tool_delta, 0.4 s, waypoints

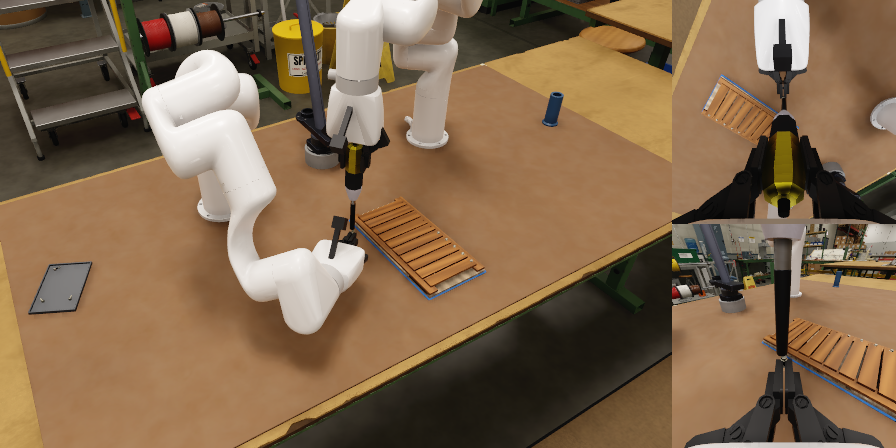R 23 810 920, 32 18 93, 94 0 -33, 2. L 32 605 941, -1 100 1, -94 -2 34, 33. Camera 900, 0 64 77, 100 1 0

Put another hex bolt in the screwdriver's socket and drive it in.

R506499499500500500498 L500500499500500500467
